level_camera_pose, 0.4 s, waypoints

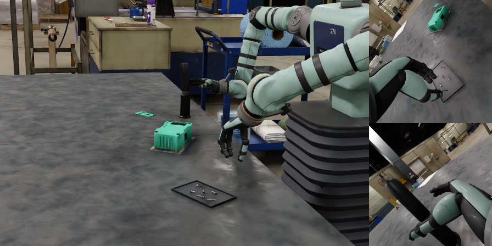R 44 438 2102, -77 0 -64, -64 0 77, 81, tips 13 -10 103, 20 89 104, 6 90 105. L 136 434 1254, 0 100 0, 69 0 -73, 24, tips 12 -21 105, 20 -58 105, 5 -58 105. Base. Camera 566, 1 27 96, 100 -3 0
R511609776423500436436500577081t500500500i500500500m500500500 L534608563500600500569500427024t500500500i500500500m500500500 B500500500

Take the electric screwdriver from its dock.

R500609767423500436436500577081m500501499 L534608563500600500569500427025m500499500
